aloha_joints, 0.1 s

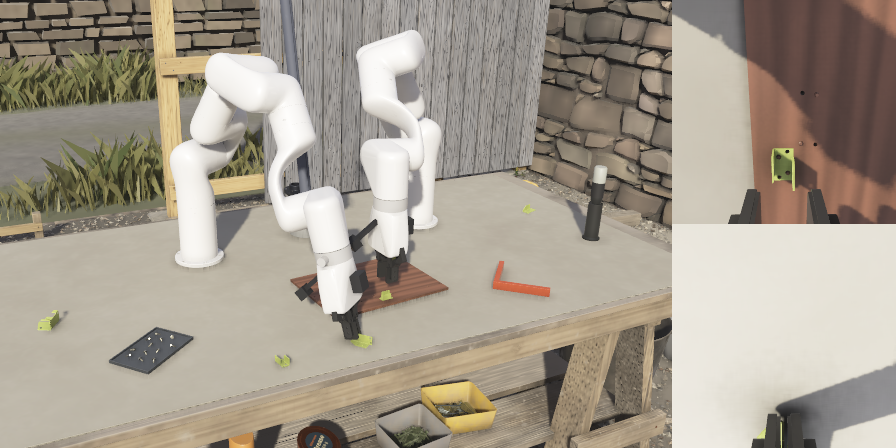R joints 37 31 -19 117 37 24 129, 599 -155 31, 20 16 -97, -62 78 0, 4. L joints 79 30 -44 112 28 48 -66, 475 -1 81, 0 0 -100, -100 -8 0, 26. Camera 1772 -748 765, -84 40 -36, 43 91 1
[1.380, 0.524, -0.773, 1.962, 0.486, 0.844, -1.152, 0.29, 0.646, 0.533, -0.335, 2.044, 0.652, 0.416, 2.260, 0.04]

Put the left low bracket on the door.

[1.381, 0.520, -0.775, 1.956, 0.478, 0.856, -1.147, 0.29, 0.646, 0.531, -0.335, 2.045, 0.652, 0.416, 2.260, 0.00]
